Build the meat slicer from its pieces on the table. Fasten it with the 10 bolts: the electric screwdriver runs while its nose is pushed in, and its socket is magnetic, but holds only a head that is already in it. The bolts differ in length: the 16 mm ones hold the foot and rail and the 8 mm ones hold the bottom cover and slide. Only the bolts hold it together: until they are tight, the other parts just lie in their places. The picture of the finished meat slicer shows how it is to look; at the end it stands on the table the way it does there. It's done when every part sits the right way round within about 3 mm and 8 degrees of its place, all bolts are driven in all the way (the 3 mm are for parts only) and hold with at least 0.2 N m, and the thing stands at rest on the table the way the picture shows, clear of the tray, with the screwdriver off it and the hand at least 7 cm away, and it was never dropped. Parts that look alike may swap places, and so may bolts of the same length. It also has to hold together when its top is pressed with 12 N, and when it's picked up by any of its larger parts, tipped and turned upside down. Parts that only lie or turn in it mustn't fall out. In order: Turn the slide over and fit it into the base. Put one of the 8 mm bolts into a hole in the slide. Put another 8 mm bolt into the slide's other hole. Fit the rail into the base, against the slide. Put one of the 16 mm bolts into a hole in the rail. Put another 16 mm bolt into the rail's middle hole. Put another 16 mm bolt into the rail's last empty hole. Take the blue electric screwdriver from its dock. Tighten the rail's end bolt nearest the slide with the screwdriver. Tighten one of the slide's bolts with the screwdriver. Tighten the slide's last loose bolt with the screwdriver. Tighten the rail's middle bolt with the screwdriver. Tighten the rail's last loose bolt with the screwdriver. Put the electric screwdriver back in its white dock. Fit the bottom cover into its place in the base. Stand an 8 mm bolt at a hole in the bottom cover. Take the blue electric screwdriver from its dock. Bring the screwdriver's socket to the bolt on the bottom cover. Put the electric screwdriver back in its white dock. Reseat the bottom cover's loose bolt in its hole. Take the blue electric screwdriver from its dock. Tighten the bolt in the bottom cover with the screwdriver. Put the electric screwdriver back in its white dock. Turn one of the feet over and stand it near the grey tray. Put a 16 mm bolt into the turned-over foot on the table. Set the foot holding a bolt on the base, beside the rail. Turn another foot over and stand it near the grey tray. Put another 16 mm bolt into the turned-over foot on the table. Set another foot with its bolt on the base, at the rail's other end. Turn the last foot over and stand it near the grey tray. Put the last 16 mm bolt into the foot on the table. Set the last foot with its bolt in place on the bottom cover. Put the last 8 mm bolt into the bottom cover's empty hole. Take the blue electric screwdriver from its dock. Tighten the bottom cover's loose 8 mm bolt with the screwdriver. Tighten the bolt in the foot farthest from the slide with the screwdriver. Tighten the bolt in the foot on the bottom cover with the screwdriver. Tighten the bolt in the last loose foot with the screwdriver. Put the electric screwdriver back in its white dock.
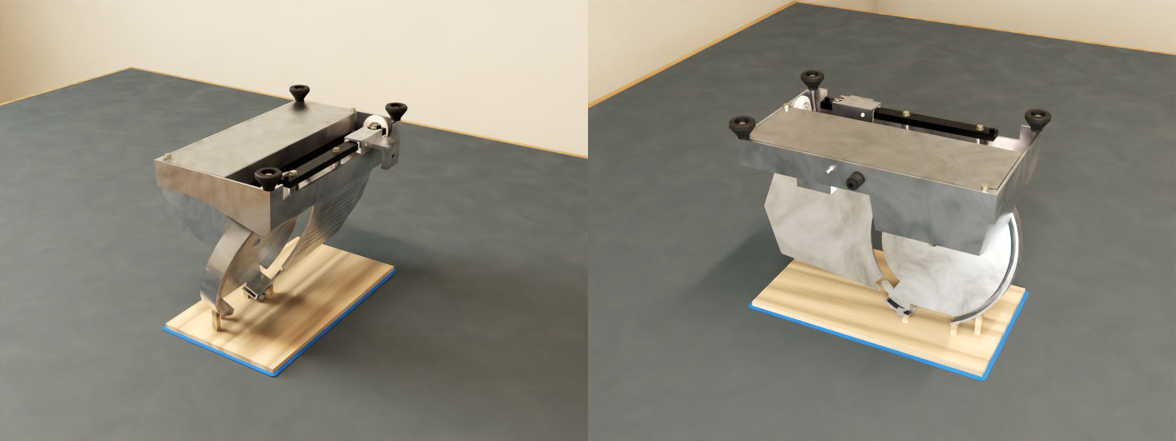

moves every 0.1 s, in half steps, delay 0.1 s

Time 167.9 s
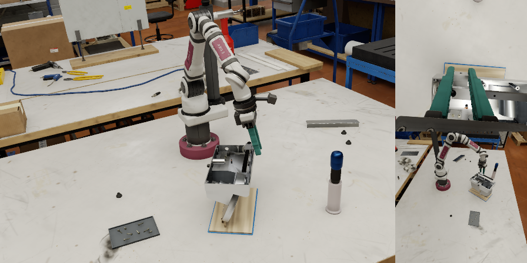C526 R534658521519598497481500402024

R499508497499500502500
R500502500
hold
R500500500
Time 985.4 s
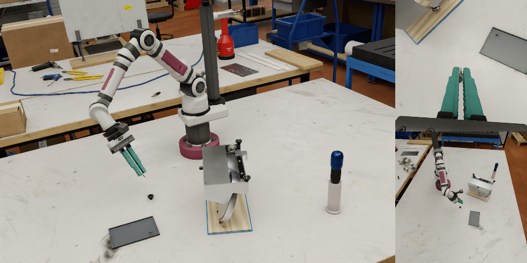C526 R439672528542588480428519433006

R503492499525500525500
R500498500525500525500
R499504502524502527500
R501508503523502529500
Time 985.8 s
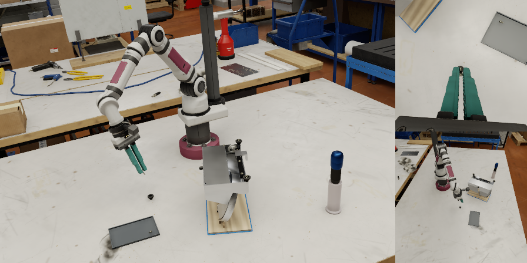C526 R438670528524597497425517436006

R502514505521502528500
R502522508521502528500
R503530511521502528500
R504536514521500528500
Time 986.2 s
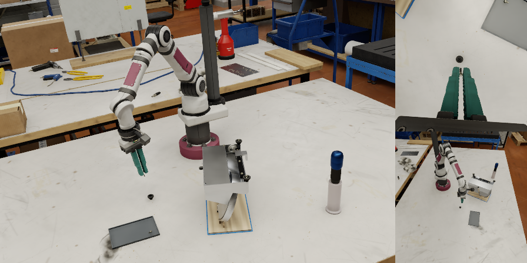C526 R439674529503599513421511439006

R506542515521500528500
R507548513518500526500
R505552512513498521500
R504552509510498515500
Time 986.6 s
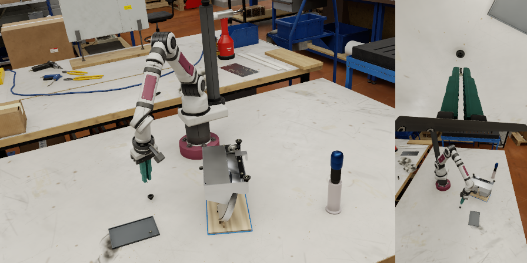C526 R440683532484595527420503440006

R503546506505498507500
R503536504501498503500
R502526501
R501514498
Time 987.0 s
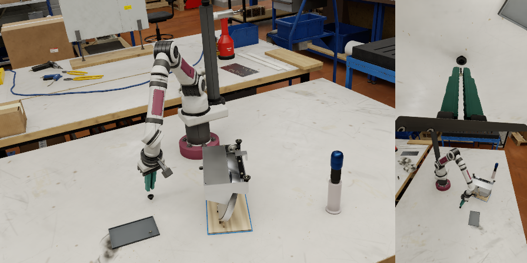C526 R440692534478593531421501439006

R501506498
hold
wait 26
R500502500
hold
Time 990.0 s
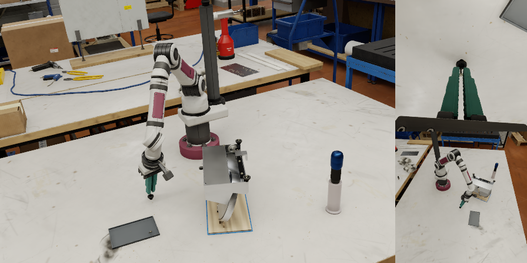C526 R440694533478593530421501439006

R500504500
R497508501
R497510501
R500510500
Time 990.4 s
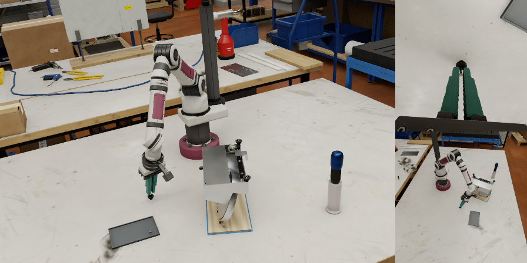C526 R440695534478593530421501439006

R500510500
R500508500
R500506500
R500504500
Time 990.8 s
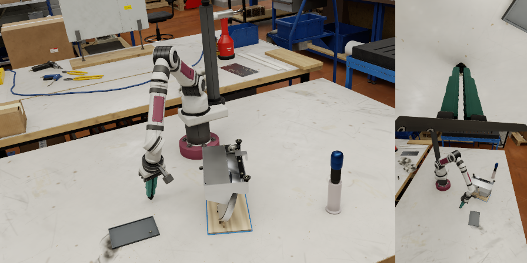C526 R440697534478593530421501439006

R500504500
hold
hold
hold
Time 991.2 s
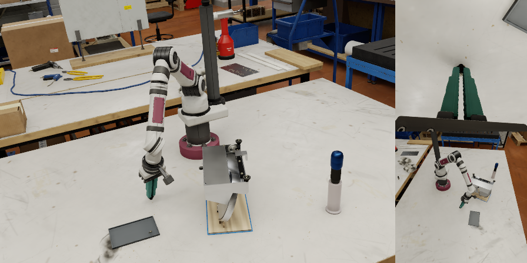C526 R440698534478593530421501439006

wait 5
R500502500
R500504500
hold
hold
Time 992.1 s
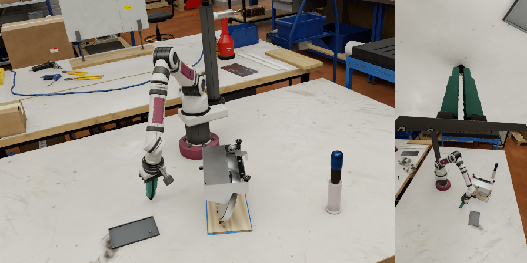C526 R440698534478593530421501439006

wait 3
R500500500500500500514
R500500500500500500513
hold
hold
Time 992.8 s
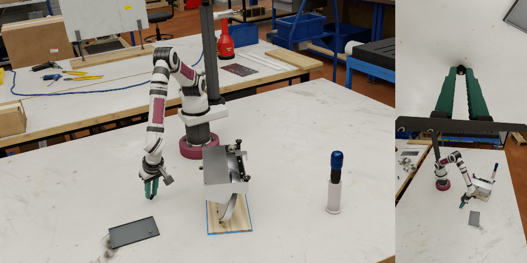C526 R440698534478593530421501439019

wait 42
R500498500
R500494500
R500488500
R503482499
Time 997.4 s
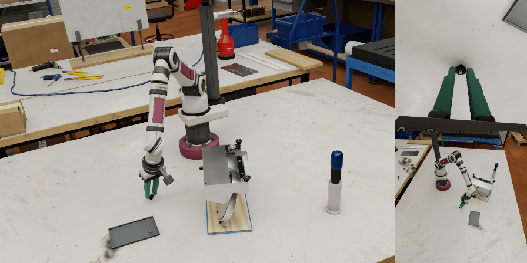C526 R440698534478593530421501439019

R504474497
R502468496498500499500
R501466498494500494500
R502468501488500489513
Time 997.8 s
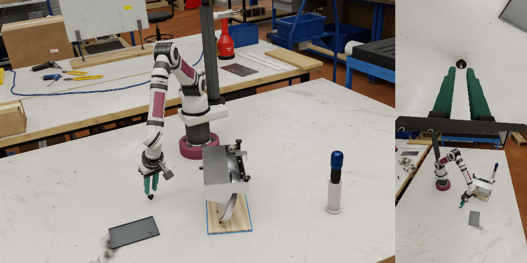C526 R440692533478593529421501439019

R501476503483502486500
R498486504479502484500
R496502503482500488500
R496516503485500490500
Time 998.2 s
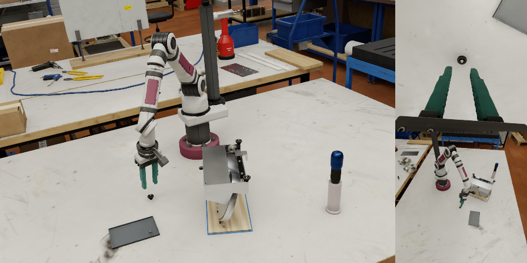C526 R440687533489598516420501439032

R498526504490502492500
R498530504
R497526501
R498518499
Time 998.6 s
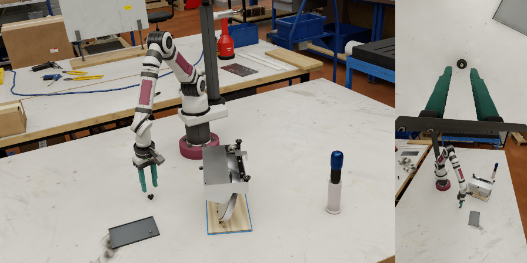C526 R440693534494599511420501440032

R500508500
hold
R500500500
hold
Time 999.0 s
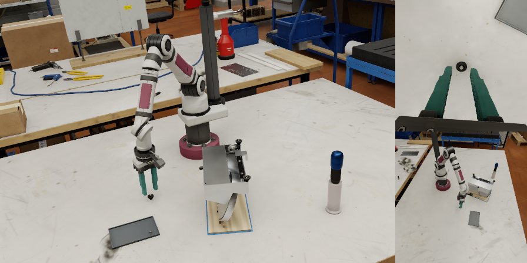C526 R440695534493599510420501440032

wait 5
R500504500
R499508502
R499514502
R499518502
R497520501
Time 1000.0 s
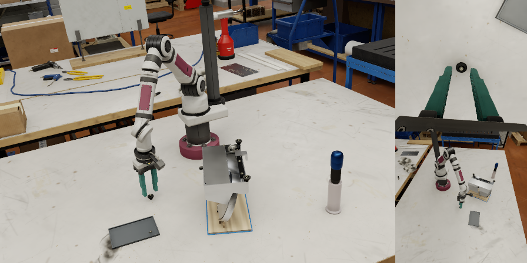C526 R440697534494599511420501440032

R497520501
R497518501
R500512500497500501500
R500508500
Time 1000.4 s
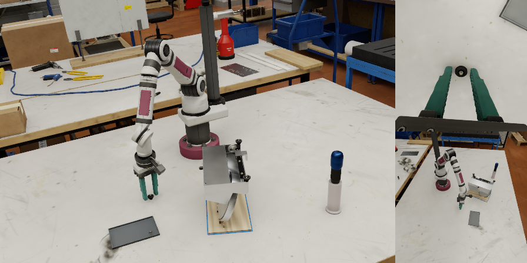C526 R439701534494599510420501440032

hold
R499502502
R501500503500498500468
R500500500
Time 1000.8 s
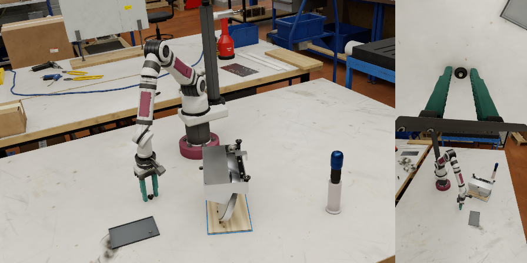C526 R439702535493599510420500440032

hold
R500500500
hold
hold
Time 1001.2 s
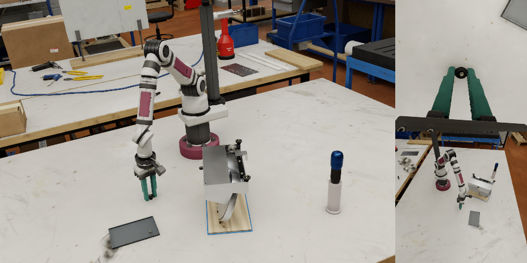C526 R439702535493599509420500439021

hold
hold
hold
hold
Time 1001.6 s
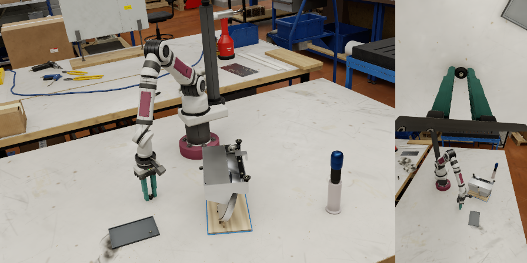C526 R439702535493599509420500439021

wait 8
R500498500
R500496500
R503488499
R503476499
R509462496500496500500
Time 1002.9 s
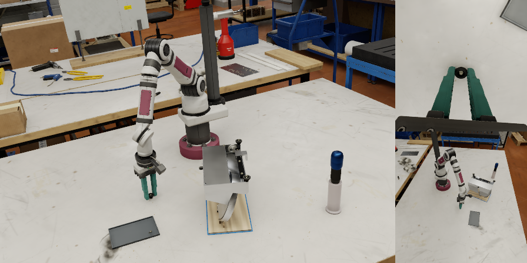C526 R440700535493599509420500439021

R521448491500492500500
R534436484500486500500
R544430479499482502500
R553428474499478502500
